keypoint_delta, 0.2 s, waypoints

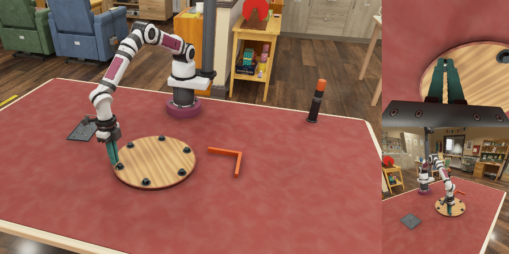R -265 683 840, 6 100 -2, 38 0 92, 6. Camera 724, 1 54 84, 100 -1 0

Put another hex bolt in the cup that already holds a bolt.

R499503500502499506498499495
